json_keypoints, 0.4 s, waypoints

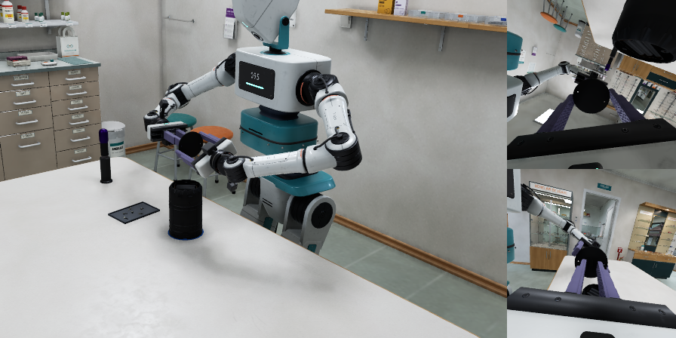R 400 -7 279, 1 100 0, 100 -1 1, 26. L 400 22 280, 0 -100 -1, 87 0 -50, 85. Base. Camera 1179 1447 805, -55 -76 -35, -82 57 4
{"right": {"points": [398.2, -127.0, 279.2, 376.9, -6.7, 279.1, 422.8, -7.3, 279.4]}, "left": {"points": [400.0, 142.2, 281.2, 445.5, 22.4, 254.5, 354.3, 22.1, 306.5]}, "base": [0.0, 0.0, 0.000]}

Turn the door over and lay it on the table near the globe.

{"right": {"points": [397.6, -117.3, 279.3, 376.4, 3.0, 279.0, 422.2, 2.4, 279.4]}, "left": {"points": [400.0, 142.0, 281.5, 441.5, 22.2, 257.5, 358.5, 21.9, 304.1]}, "base": [-0.1, 0.0, 0.000]}
